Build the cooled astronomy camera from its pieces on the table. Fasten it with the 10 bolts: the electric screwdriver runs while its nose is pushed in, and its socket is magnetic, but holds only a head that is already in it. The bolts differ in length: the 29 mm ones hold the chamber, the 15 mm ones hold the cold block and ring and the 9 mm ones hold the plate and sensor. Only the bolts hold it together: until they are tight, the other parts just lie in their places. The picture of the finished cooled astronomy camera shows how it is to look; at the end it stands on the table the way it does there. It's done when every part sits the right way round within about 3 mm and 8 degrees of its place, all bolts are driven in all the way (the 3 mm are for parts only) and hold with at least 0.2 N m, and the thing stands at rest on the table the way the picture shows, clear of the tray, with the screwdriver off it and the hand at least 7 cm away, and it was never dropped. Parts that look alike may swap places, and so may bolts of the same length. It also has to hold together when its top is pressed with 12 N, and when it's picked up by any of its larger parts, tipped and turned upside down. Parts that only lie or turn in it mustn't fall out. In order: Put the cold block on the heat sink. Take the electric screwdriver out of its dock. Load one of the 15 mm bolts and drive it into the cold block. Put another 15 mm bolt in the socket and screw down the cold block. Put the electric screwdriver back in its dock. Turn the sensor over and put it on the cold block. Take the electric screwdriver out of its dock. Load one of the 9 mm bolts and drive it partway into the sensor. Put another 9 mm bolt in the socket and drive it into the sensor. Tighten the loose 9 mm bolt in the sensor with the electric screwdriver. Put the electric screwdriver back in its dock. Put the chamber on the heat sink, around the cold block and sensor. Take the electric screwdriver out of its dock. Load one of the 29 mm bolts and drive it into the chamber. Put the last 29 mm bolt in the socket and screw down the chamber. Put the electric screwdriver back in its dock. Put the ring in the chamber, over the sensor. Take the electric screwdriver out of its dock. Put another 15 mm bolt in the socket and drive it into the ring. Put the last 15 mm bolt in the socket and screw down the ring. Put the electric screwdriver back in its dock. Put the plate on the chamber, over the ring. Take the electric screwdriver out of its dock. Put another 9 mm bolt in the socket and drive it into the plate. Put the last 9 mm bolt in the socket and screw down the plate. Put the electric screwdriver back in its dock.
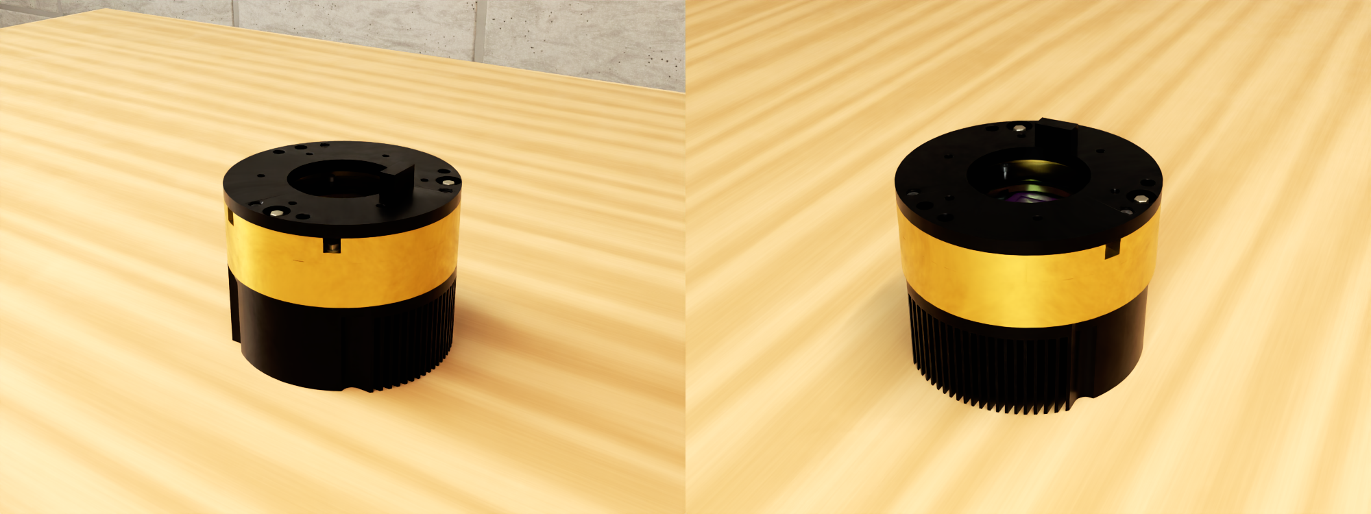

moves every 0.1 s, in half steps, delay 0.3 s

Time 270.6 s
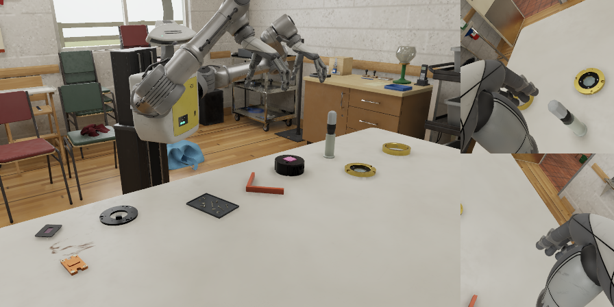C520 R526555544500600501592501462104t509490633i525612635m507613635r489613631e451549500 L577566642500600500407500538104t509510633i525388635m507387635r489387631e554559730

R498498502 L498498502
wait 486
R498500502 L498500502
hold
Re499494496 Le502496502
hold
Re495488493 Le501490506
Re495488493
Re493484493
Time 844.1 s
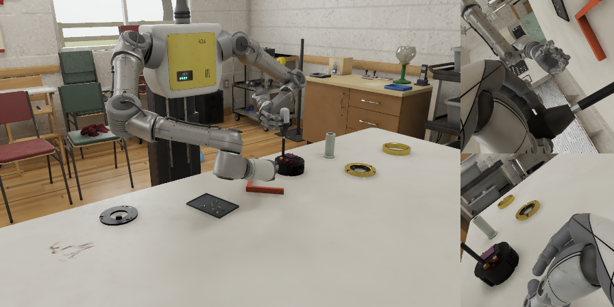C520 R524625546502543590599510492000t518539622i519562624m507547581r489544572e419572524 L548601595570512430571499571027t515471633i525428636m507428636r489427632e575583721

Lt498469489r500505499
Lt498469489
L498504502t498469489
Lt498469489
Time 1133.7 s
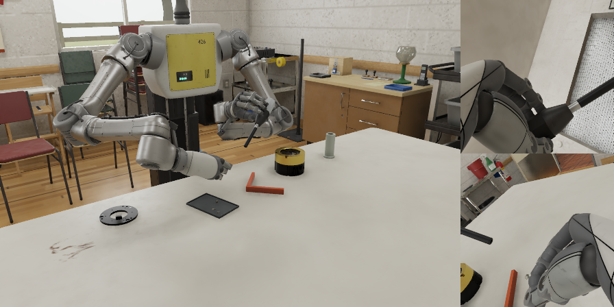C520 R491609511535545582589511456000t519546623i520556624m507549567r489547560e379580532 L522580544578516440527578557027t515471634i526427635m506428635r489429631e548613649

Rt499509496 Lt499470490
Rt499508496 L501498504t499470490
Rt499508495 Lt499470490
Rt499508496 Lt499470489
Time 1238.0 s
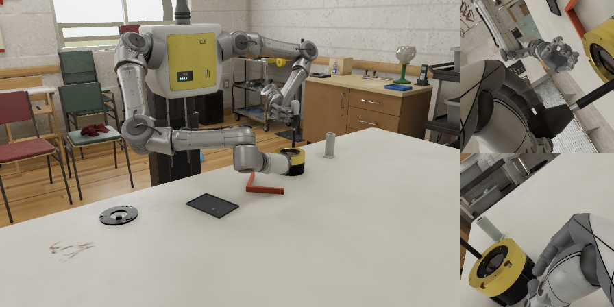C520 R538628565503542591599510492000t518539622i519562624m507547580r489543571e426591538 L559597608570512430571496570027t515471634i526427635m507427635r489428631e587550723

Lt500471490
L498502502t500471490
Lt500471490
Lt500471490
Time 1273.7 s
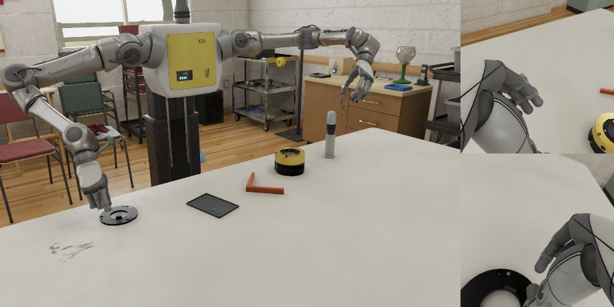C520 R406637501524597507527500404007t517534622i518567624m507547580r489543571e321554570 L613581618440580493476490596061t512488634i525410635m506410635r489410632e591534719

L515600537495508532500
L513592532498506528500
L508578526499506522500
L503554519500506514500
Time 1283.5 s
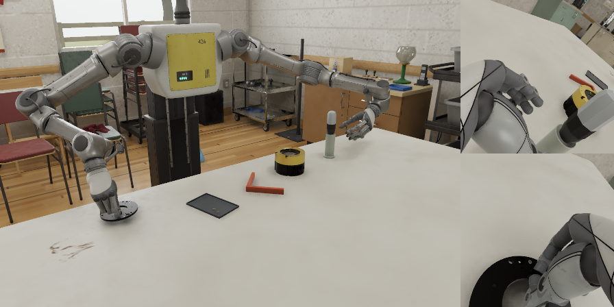C520 R413643504524597507528500404000t519546621i519559622m507549567r489547560e325576579 L619619634410543496490490599061t512488634i525410635m506410635r489410632e590569698

R574484546500494500500t502518491
R578486546502494500500t502518491
R576488546502494500500t502518491
R576488544500492498500t502518491e546540477
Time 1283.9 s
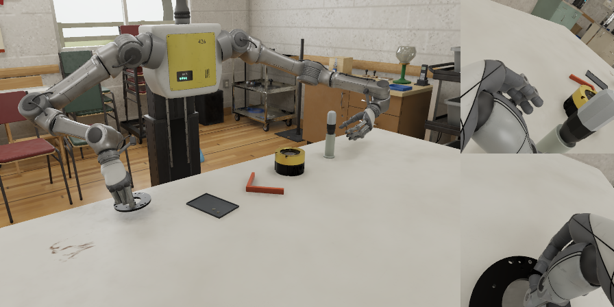C520 R423639510523597507531500405000t519546621i519559622m507549567r489547560e328581577 L619619634410543496490490599061t512488634i525410635m506410635r489410632e590569698

R574486544500492498500t502518491
R576484546502494500500t502518491
R578486546502494500500t502518491
R578486544500494500500t502518491
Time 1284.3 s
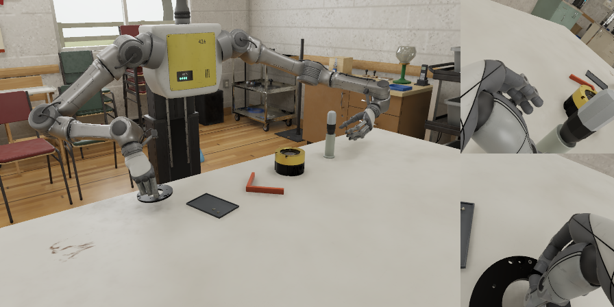C520 R442636521523597509536500407000t519546621i519559622m507549567r489547560e340593573 L619619634410543496490490599061t512488634i525410635m506410635r489410632e590569698

R576486542500494500500t502518491
R574486542502492498500t502518491e573536475
R574486542502492498500t502518491
R576486544502494500500t502518491
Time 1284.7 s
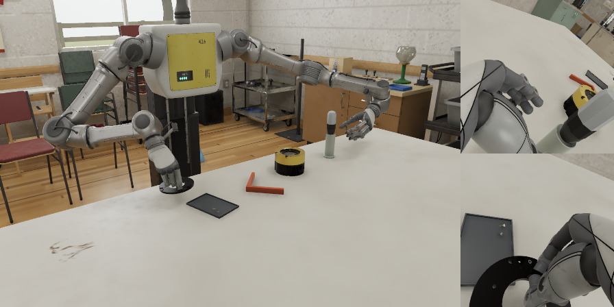C520 R459633530522597510540500408000t519546621i519559622m507549567r489547560e354603569 L619619634410543496490490599061t512488634i525410635m506410635r489410632e590569698

R576484546500494500500t502518491
R578484548500494500500t502518491e587526485
R576484546500494500500t502518491
R578484546502492498500t502518491
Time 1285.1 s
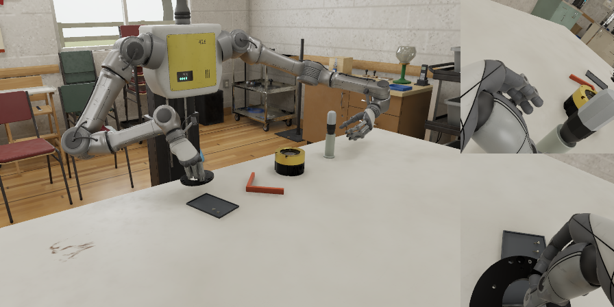C520 R476631540522597511544501410000t519546621i519559622m507549567r489547560e371611566 L619619634410543496490490599061t512488634i525410635m506410635r489410632e590569699

R576484544502492498500t502518491
R576482546500494500500t502518491
R574484546500494500500t502518491e592508496
R574484546500494500500t502518491
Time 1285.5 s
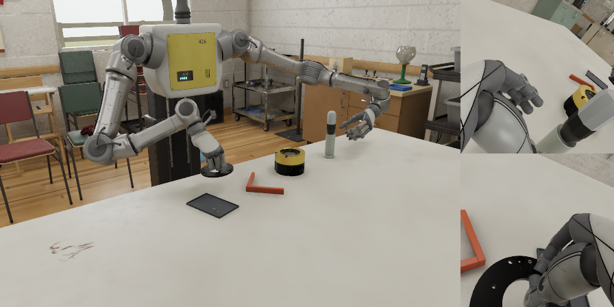C520 R490628548521597512548501412000t519546621i519559622m507549567r489547560e386614564 L619620634410543496490490599061t512488634i525410635m506410635r489410632e590569698

R576486546500494498500t502518491
R578486546502494498500t502518491e590498506
R578486546502494500500t502518491
R576484546500494500500t502518491e587488503
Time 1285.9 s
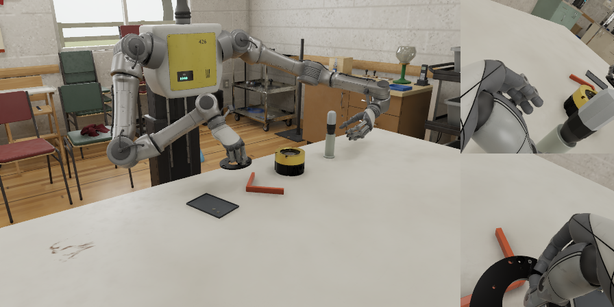C520 R509625559520597513552501415000t519546621i519559622m507549567r489547560e409617565 L619620634410543496490490599061t512488634i525410635m506410635r489410632e590569699

R576484546500494498500t502518491e580468480
R574486546500494498500t502518491e577452457
R572486544500494498500t502518491e577456473
R572486544500494500500t502518491
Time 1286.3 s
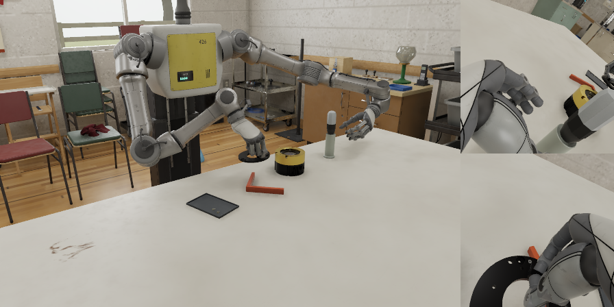C520 R526623569519597514556501417000t519546621i519559622m507549567r489547560e428613564 L619620634410543496490490599061t512488634i525410635m506410635r489410632e590569699

R574486544502494498500t502518491
R569490541502494498500t502518491
R557496535500494498500t502518491e556482519
R540506526t502518491
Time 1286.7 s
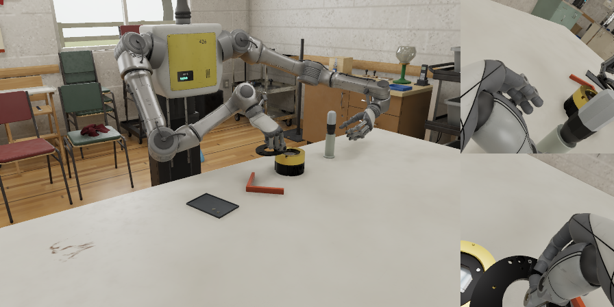C520 R541620577519597515559501419000t519546621i519559622m507549567r489547560e440607562 L619619634410543496490490599061t512488634i525410635m506410635r489410632e590569699

R524514516500498498500t502518491
R509516507t502518491
R500512502t502518491
R496508499t502518491
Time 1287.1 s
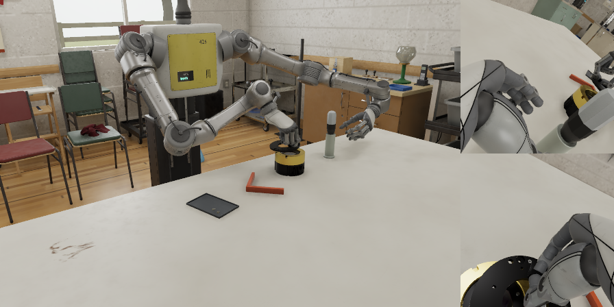C520 R554621586518597516562501421000t519546621i519559622m507549567r489547560e452604567 L619620634410543496490490599061t512488634i525410635m506410635r489410632e590569699

Rt502518491
Rt502518491
Rt502518491
Rt502518491
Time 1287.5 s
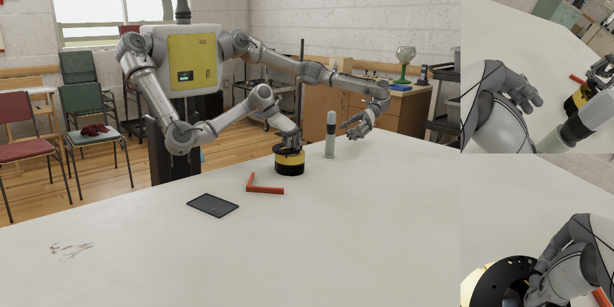C520 R555624586518597516562501422000t519546621i519559622m507549567r489547560e452605568 L619619634410543496490490599061t512488634i525410635m506410635r489410632e590569699

Rt502518491
Rt502518491
Rt502518491
Rt502518491
Rt502518491
Rt502518491
Rt502518491
Rt502518491
Rt502518491
Rt502518491
Rt502518491
Rt502518491
Rt502518491i503484491
Rt502518491
Rt502518491
Rt502518491
Rt502519491
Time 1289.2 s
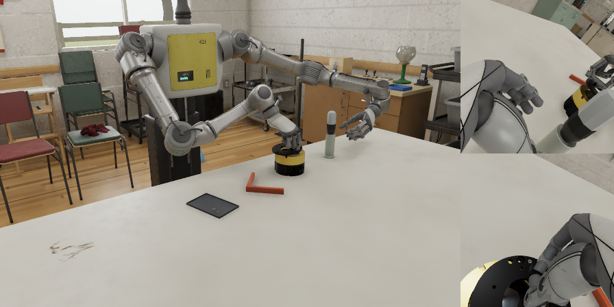C520 R555624586519597516562501422000t519546621i520559622m507549567r489547560e451605568 L619620634410543496490490599061t512488634i525410635m506410635r489410632e590569699

Rt502519491
Rt502519491
Rt502518491
Rt502518491
Rt502518491
Rt502518491
Rt503518491
Rt503518491
Rt503518491
Rt503518491
Rt503518491
Rt503518490
Rt503518490
Rt503518490
Rt503518491
hold
hold
hold
Rt503519490
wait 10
R500498502500500502500
R501498504
R505500507497502504500
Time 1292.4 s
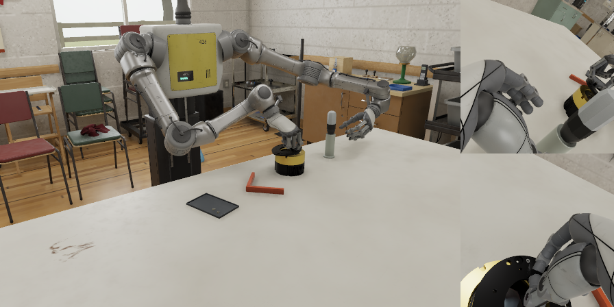C520 R555624586519597516562501422000t519546621i521559622m507549567r489547560e451605568 L619620634410543496490490599061t512488634i525410635m506410635r489410632e590569699

R506502511497504506500
R508502513497504508500e529482507
R510502514496502510500e531476499
R508500511499502508500e531476497
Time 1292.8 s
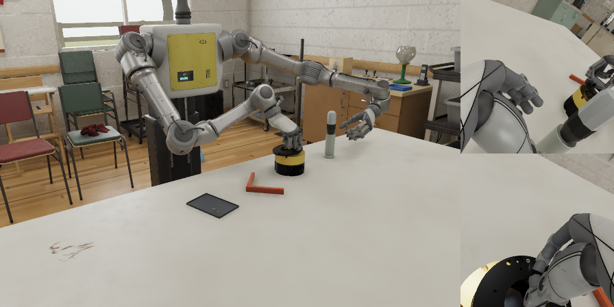C520 R556625587516598515561502421000t519546621i521559622m507549567r489547560e454604569 L619620634410543496490490599061t512488634i525410635m506410635r489410632e590569699

R507500509499502506500t505519490e525480496
R503500505t505519490e518480491
R500502502t505519490e510482487
R498504502t505519490e506486487
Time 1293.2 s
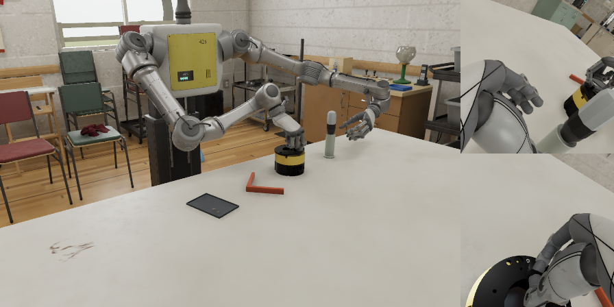C520 R558625589511599513559504420000t519546621i521559622m507549567r489547560e459601569 L619620634410543496490490599061t512488634i525410635m506410635r489410632e590569699

R498506502t505519490i502484491e506488489
R498504502500500500500t505519490
R496502501t505519490
R496502501t505519491
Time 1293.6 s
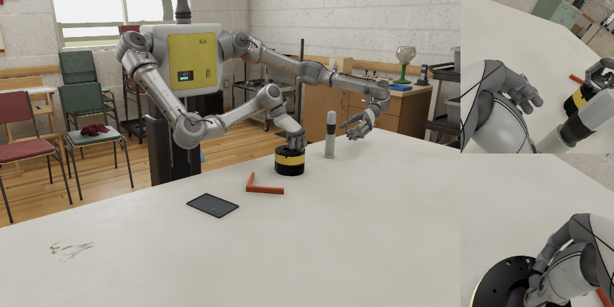C520 R559627590510599512559504419000t519546621i521559622m507549567r489547560e461597566 L619620634410543496490490599061t512488634i525410635m506410635r489410632e590569699

Rt505519491i503484492
Rt505518491
Rt505518491
Rt505518490i503484491
Rt505518490
Rt505519491
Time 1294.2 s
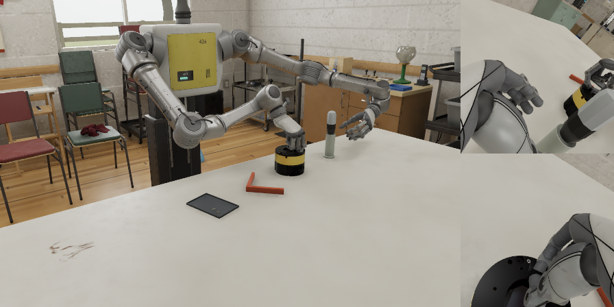C520 R559627590510599512559504419000t519546621i520559622m507549567r489547560e461597566 L619619634410543496490490599061t512488634i525410635m506410635r489410632e590569699

Rt505519491i503485492
Rt505519491
Rt505518491
Rt505518491i503484492
Rt505518491
Rt505518491
Rt505519491
Rt505519491
Rt505519491
Rt505519491
Rt505519491
Rt505519491
Rt505519491
Rt505518491
Rt505518491
Rt505519491
Rt505519491
Rt505519491
Rt505518491
Rt505518491
Rt505518491
Rt505519491
Rt505519491
Rt505518491
Rt505518491
Rt505518491
Rt505519491
Rt505519491
Rt505518491
Rt505518491
Rt505518491
Rt505518491
Rt505518491
Rt505518491
Rt505518491
Rt505518491
Rt505518491
Rt505518491
Rt505518491
Rt505518491
Rt505518491
Rt505518491
Rt505518491
Rt505518491
R498500500t505518491
R498496502t505518491
Rt505519491
Rt505519490
R496498499497506504500t505519490i503484491e512488498
R494498499495512505500t505519490e520482499
R494498499497510504500t505519490
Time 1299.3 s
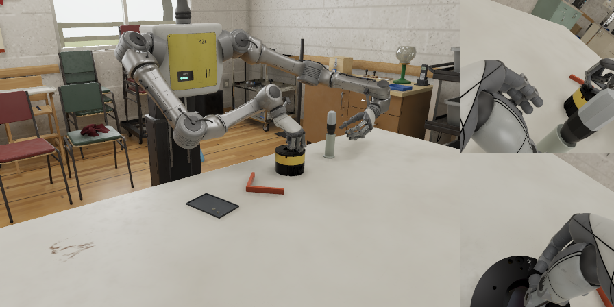C520 R559627590510599512559504419000t519546622i519559622m507549567r489547560e461597566 L619620634410543496490490599061t512488634i525410635m506410635r489410632e590569699

Rt505518490
Rt505518490e507490495
R496500499t505518490
R496502499t505519490e505490493
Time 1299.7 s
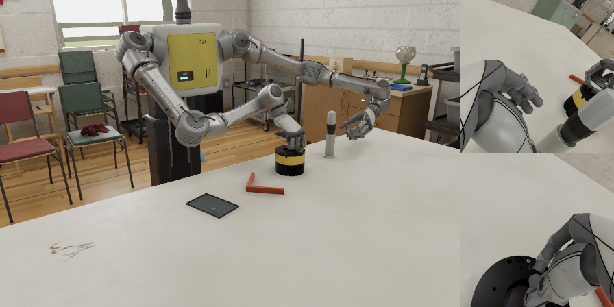C520 R559627590508599510554504416000t519546621i521559622m507549567r489547560e463595565 L619620634410543496490490599061t512488634i525410635m506410635r489410632e590569699

R498504502t505518490
Rt505518491
Rt502518491i502483490
R496498499t501517493i502483491
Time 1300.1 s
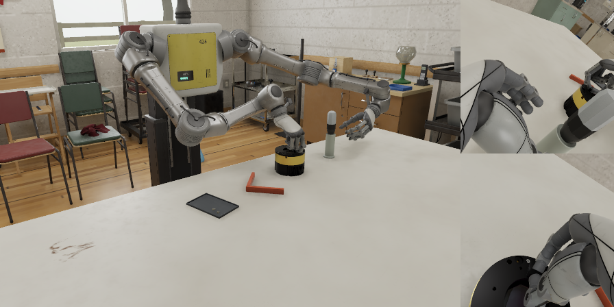C520 R558627590508599510554504416000t519546621i521559622m507549567r489547560e463594564 L619619634410543496490490599061t512488634i525410635m506410635r489410632e590569699

Rt501517492
Rt502517492
Rt501517492
Rt501517492
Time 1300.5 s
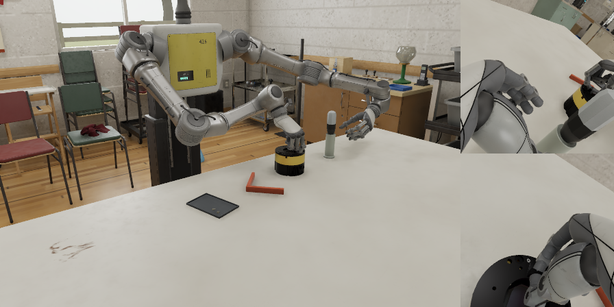C520 R558628590508599510554504416000t519547621i520558622m507549567r489547560e463594564 L619619634410543496490490599061t512488634i525410635m506410635r489410632e590569699

Rt501517492
Rt501517492
Rt501517492
Rt501517492
Rt501517492
Rt501517492
Rt501517492
Rt501517492
Rt501517492
Rt501517492
Rt501517492
Rt501517492
Rt501517492
Rt501517492
Rt501517492
Rt501517492
Rt501517492
Rt500517492
Rt500517492
Rt500517492
Rt500517492
Rt500517492
Rt500517492
Rt500517492
Rt500517492
Rt500517492i503483490
Rt500517492
Rt500517492
Rt500517492
Rt500517492
Rt500517492
Rt500517492
Rt500517492
Rt500517492
Rt500517492
Rt500517492
Rt500517492
Rt500517492
Rt500517492
Rt500517492
Rt499517492
Rt499517492
Rt499516492
Rt499516492
Rt499517492
R496500501t499514494i502485492
Rt500506498i501494497
Rt500499500i499500500m500500501
Rt500499500i499501500
Rt500499500
Rt500498500i500501501
